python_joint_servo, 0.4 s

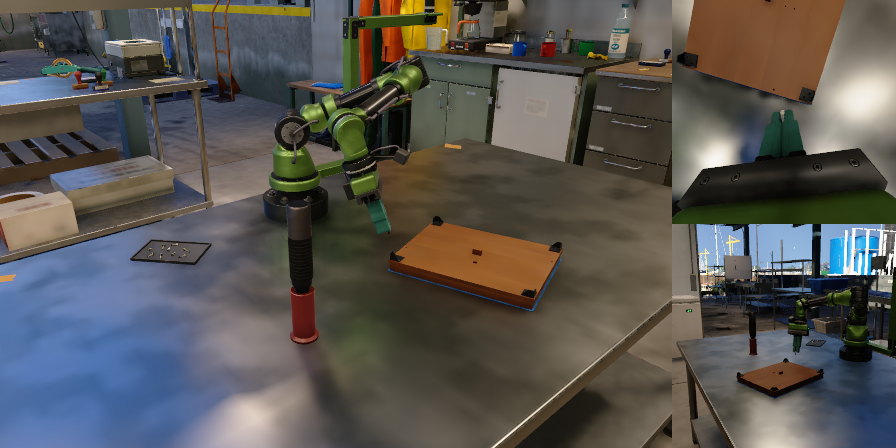R joints -55 66 -94 131 55 105 25, 348 -21 80, 26 22 -94, 70 -71 3, 5. Camera 1079 -730 534, -71 57 -40, 63 78 -2
arm.servo_j([-0.958, 1.157, -1.636, 2.288, 0.956, 1.834, 0.434])
arm.gripper.move(0.005)

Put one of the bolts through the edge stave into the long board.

arm.servo_j([-0.934, 1.147, -1.529, 2.322, 1.083, 1.825, 0.312])
arm.gripper.move(0.000)
